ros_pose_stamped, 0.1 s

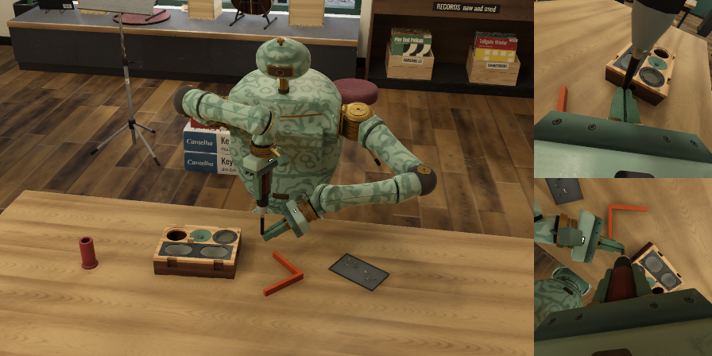R 562 3 247, 0 0 -100, 89 -47 0, 31. L 557 14 98, 38 -80 -46, -90 -43 0, 2. Base. Camera 1923 235 1089, -85 -14 -50, -16 99 1
right_pose: {position: {x: 0.5619, y: 0.0027, z: 0.2465}, orientation: {x: 0.856, y: 0.517, z: 0.001, w: 0.001}}
right_gripper: {position: 0.0314}
left_pose: {position: {x: 0.5568, y: 0.0142, z: 0.0979}, orientation: {x: 0.723, y: -0.459, z: 0.437, w: 0.277}}
left_gripper: {position: 0.0020}
base: {forward: 0.0000, left: 0.0000, turn_left: 0.000}

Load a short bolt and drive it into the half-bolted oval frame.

right_pose: {position: {x: 0.5620, y: 0.0026, z: 0.2482}, orientation: {x: 0.856, y: 0.517, z: 0.003, w: 0.000}}
right_gripper: {position: 0.0214}
left_pose: {position: {x: 0.5566, y: 0.0142, z: 0.0982}, orientation: {x: 0.722, y: -0.459, z: 0.437, w: 0.277}}
left_gripper: {position: 0.0029}
base: {forward: 0.0000, left: -0.0001, turn_left: 0.000}
